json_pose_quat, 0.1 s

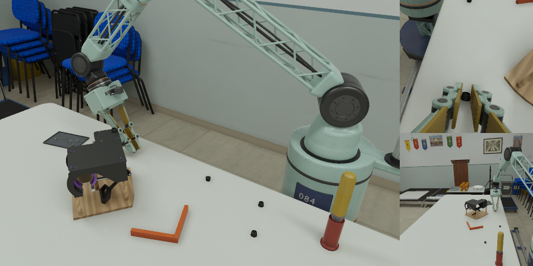R 344 -628 797, -1 55 -83, 100 0 -1, 17. Base. Camera 1096 162 1461, -73 -48 -49, -56 83 2
{"arm": {"position": [0.344, -0.628, 0.797], "rotation": [0.207, -0.679, -0.675, -0.201], "gripper": 0.017}, "base": [0.000, 0.000, 0.000]}

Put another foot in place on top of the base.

{"arm": {"position": [0.343, -0.632, 0.794], "rotation": [0.279, -0.651, -0.648, -0.281], "gripper": 0.010}}
